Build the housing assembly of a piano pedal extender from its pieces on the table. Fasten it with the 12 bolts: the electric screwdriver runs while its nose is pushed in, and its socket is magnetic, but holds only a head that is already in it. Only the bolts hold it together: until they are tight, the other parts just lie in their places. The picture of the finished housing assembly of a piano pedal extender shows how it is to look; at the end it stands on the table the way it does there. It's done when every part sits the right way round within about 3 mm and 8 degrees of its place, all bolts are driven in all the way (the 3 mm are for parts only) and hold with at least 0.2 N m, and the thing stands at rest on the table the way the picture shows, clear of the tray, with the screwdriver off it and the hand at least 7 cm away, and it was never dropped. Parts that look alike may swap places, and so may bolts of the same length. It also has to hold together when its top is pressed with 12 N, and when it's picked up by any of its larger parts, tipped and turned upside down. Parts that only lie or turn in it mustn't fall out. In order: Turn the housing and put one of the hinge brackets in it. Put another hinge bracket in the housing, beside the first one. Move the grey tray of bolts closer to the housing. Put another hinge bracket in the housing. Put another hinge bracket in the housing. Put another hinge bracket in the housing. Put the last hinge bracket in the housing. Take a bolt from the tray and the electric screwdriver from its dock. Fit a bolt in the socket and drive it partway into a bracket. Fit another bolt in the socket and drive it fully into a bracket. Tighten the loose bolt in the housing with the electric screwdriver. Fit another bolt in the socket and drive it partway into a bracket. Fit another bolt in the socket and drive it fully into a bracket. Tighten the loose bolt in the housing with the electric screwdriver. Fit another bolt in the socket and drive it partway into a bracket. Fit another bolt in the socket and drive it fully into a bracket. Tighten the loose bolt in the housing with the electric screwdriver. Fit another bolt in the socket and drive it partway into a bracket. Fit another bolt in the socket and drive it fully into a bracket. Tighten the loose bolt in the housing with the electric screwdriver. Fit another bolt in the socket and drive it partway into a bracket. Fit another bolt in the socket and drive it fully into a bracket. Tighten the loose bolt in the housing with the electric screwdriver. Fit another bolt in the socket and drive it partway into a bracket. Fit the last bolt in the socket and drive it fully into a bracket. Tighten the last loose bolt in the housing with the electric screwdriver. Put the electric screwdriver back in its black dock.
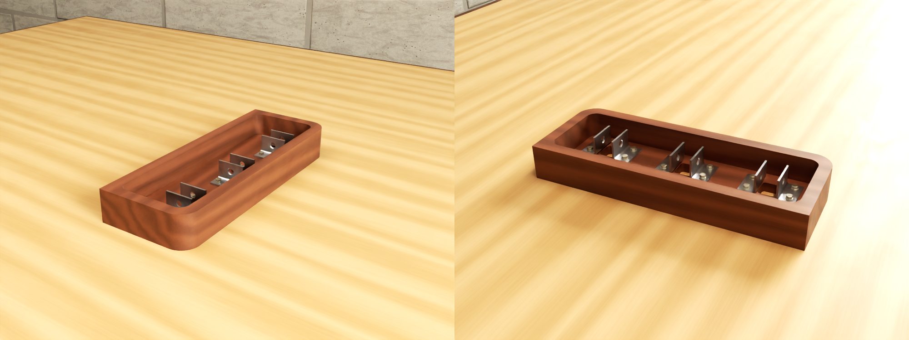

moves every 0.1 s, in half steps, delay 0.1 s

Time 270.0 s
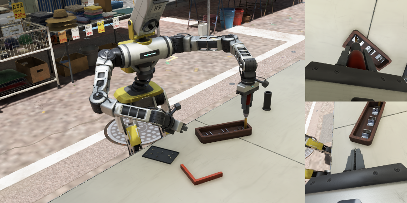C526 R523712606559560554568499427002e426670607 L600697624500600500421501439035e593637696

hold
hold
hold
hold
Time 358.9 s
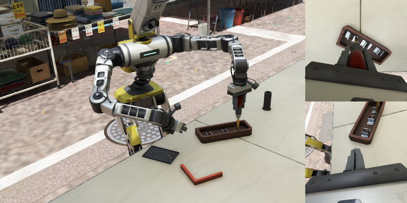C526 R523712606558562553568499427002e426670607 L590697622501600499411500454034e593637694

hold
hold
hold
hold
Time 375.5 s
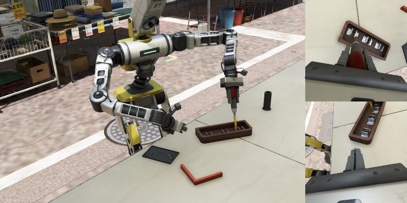C526 R523712606558562553568499427002e427668608 L589700644502587450409480463034e601641742

L499492511
L501494512
hold
hold
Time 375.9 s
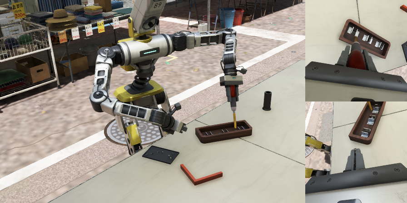C526 R523712606558562553568499427002e427668608 L588699646502587450409481463034e600641744

hold
hold
L500498500498500499500
hold
hold
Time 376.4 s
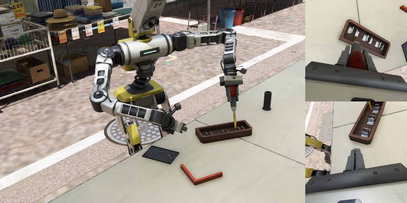C526 R523712606558562553568499427002e427668608 L588699646502586450409481463034e600641744

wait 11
L499494502
L499490502
L496478503499498502500
L494468503501498503500
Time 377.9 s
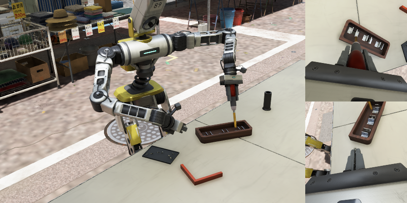C526 R523712606558562553568499427002e427668608 L588698646502586450409480463034e600641744

L482460500501496507500
L470456493501494512500
L453456482503490515500
L438458472505488521500
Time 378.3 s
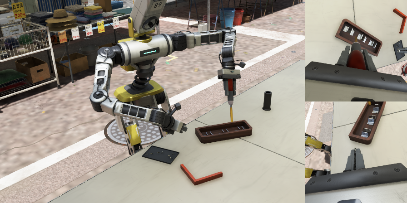C526 R523712606558562553568499427002e427668608 L583689645498587450412475459034e600640744

L431460464506486523500e506480442
L430460461507484526500
L430464461507484526500
L430468461508484524500
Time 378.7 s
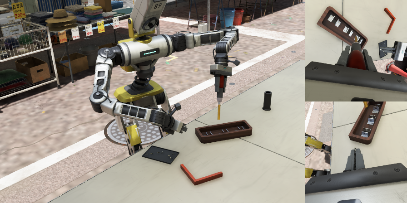C526 R523712606558562553568499427002e426669608 L568680638487588454423462448034e602636732

L429474463509484525500
L427478462509484525500
L427486462510484523500
L429490463510486523500
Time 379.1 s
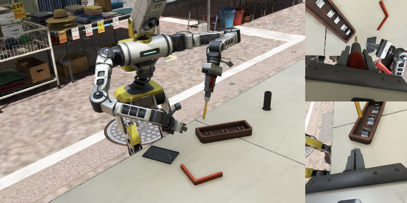C526 R523712606558562553568499427002e426669608 L552675629476588459439453436034e600633717

L435494464509486521500e483492442
L442498468509488518500
L456502477506492514500
L471508487503494508500
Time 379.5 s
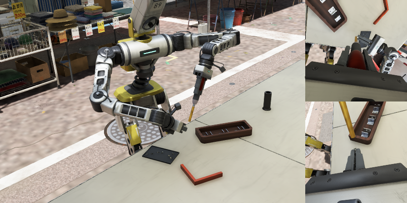C526 R523712606558562553568499427002e427669608 L538675622467587463452451427034e596632703

L484508492501498503500
L493508496
hold
hold
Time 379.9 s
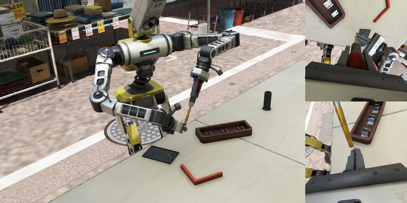C526 R523712606558562553568499427002e427669608 L535677620465586464455451426034e595633700

hold
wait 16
L501502498
L504508493
L506508492
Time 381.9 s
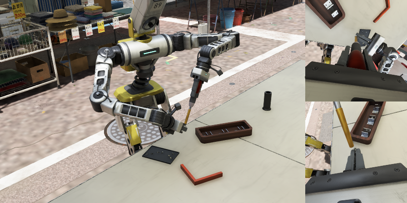C526 R523712606558562553568499427002e426669608 L535677620465586464455451426034e595634699

R500498500
L500502500
L496504498
L497506496
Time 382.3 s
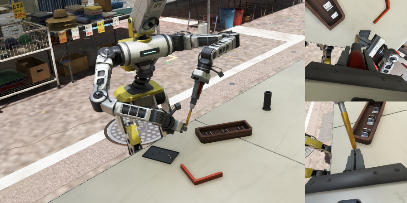C526 R523712606558562553568499427002e426668608 L536679619465586464455451426034e595634699

hold
hold
hold
hold
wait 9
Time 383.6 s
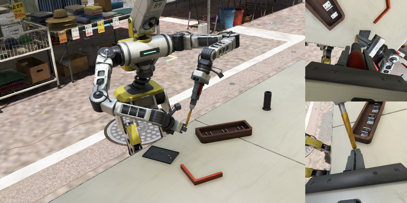C526 R523712605558562553568499427002e426668608 L536679619465586464455450426034e595634699

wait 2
L498502499503494504500
L497500501505484507500
L499500502504486505500
L500500500496506498500
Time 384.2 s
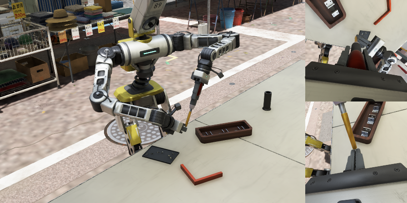C526 R523712606558562553568499427002e426668608 L536679619466586463462451421034e595634699

L500500500491522491500
L498500499488528489500
L498500499489524490500
L500498500496512495500
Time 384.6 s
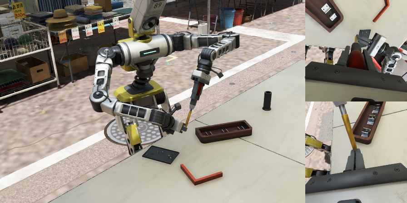C526 R523712606558562553568499427002e426668608 L536679619465586463445449433034e595635699

hold
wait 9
L498500499
hold
L502496501
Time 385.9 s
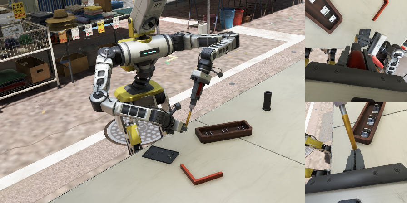C526 R523712606558562553568499427002e426668608 L536679619465586463444450434034e595635699

L503494504
hold
hold
hold
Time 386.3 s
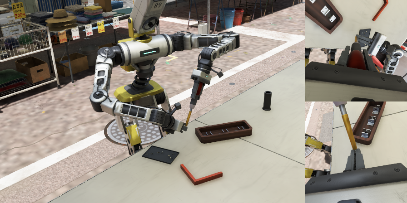C526 R523711606558561553568499427002e427668608 L536679619465586463444449434034e595635699

hold
hold
hold
hold
hold
L500496500
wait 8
L500500500
L500502500
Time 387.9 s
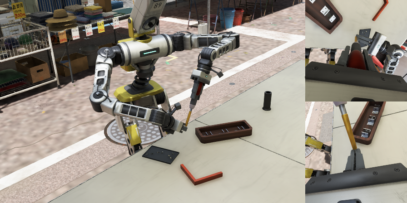C526 R523711606558561553568499427002e426669608 L536679619465586463444450434034e595635699

hold
hold
hold
hold
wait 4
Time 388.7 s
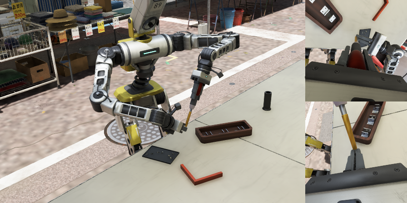C526 R523712606558562553568499427002e426668608 L536679619465586463444449434034e595635699

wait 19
R500500500500500500515
R500500500500500500512
hold
hold
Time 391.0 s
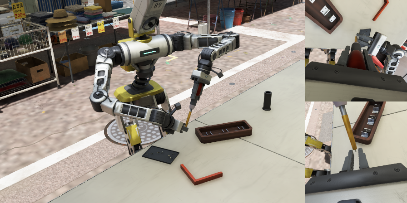C526 R523712606558562553568499427014e427668608 L536680619465586463444450434034e595635699

hold
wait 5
R496496498 L501494503
R490490493 L503490504
R482486486500504504500 L511486506501500498500
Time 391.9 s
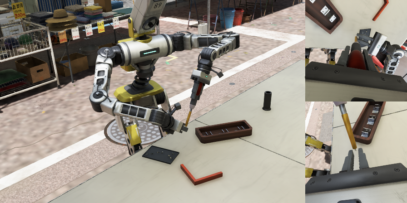C526 R522711605558562553568499427014e426668608 L536679619465586463444449434034e595635699

R472488481502510514500 L523486508505500496500
R462494478503520529497 L536486510508500493500
R452504479503530542507 L549490510513500489500e500480504
R445514480503540551500 L562496510516500483500
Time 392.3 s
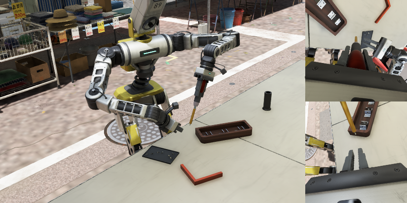C526 R515709601553570548559510420011e422664607 L542676621469589468442455432034e595633700

R441522478500548556500 L571502510518500482500
R439526479498554555500 L575506508518500482500
R437528478494558554500 L575510508519500481500
R435532477492560550500 L571516506519500481500
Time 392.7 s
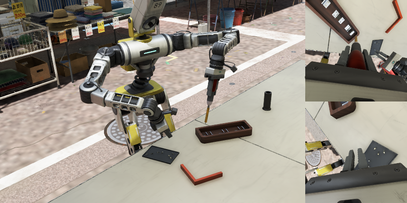C526 R502714596535589530517526405011e416656605 L558677622481596480437473427034e595630700

R437536478488562548500 L570522505519500481500
R439538479484560544500 L567528506516500482500
R443538479483558536500 L558530506515500485500
R453536482483550527500 L545532505513500489500
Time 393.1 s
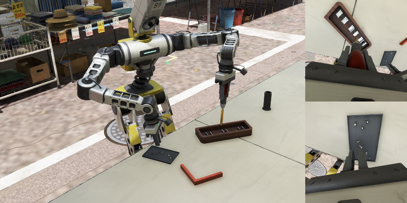C526 R488722591512599510466513407011e414651605 L573683624495600494435492425034e593629697

R468536488487534520500 L529532501507500490500
R483534493492520511500 L515532501
R493530496 L504528502501500498500
R498522499499502502500 L499522502
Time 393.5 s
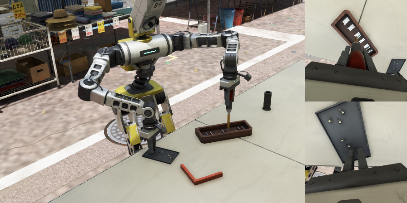C526 R482730589500600500444500417011e415652605 L579691624501600499435500424034e593632695

R498514499 L500516500
R500508500 L500508500
hold
hold
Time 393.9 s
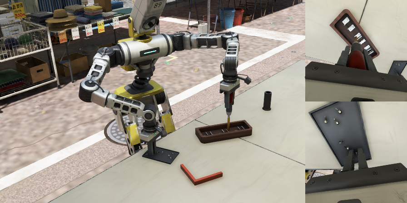C526 R482733589500600500444500417011e416654605 L579694624501600499434500424034e593634695

R499500502 L500498500
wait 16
R500500500500500500497
hold
R500500500500500500507
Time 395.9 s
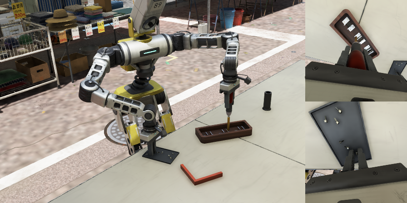C526 R482733589500600500444500417007e416654605 L579694624501600499435500424034e593634695

R500500500500500500497
R500500500500500500497
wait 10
R502500501
R506498505
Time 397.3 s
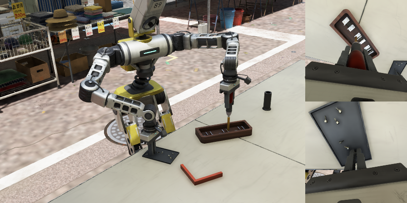C526 R482733589500600500444500417006e416654605 L579694624501600499435500424034e593634695

R508498506
R505500503500500500505
R502500501
hold
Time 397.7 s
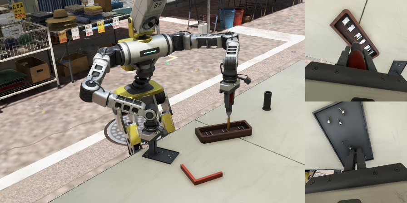C526 R483733590500600500444500417006e417654605 L579694624501600499435500424034e593634695

hold
hold
R500500500
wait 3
R495500504
R489500508
R487502507
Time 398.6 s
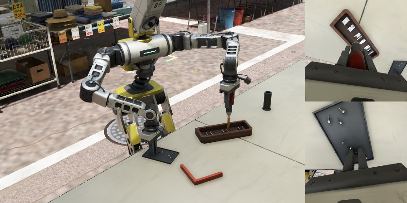C526 R483733590500600500444500417011e417654605 L579694624501600499435500424034e593634695

R490502506
R494502503
hold
hold
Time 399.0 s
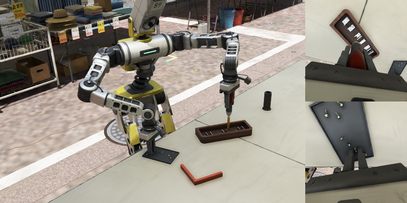C526 R481733591500600500444500417011e415654605 L579694624501600499435500424034e593634695

hold
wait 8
R500500500500500500497
R500500500500500500507
R500500500500500500497
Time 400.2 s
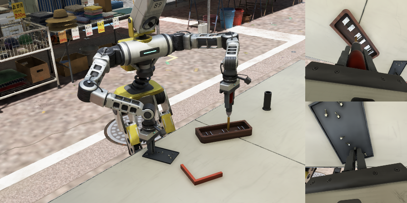C526 R481733591500600500444500417008e415654605 L579694624501600499434500424034e593634695

R500500500500500500497
R500500500500500500497
hold
hold
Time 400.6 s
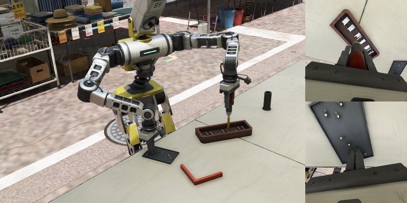C526 R481733591500600500444500417001e415654605 L579694624501600499434500424034e593634695

R500500500500500500507
hold
hold
hold
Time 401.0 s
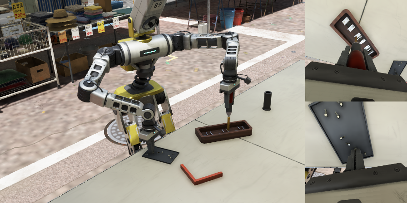C526 R481733591500600500444500417002e415654605 L579694624501600499435500424034e593634695

hold
hold
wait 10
L500500500
L500504500
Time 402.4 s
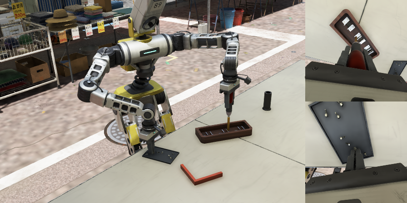C526 R481733591500600500444500417002e415654605 L579694624501600499435500424034e593634695

L500508500
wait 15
L500502500
L498498499
L498494499
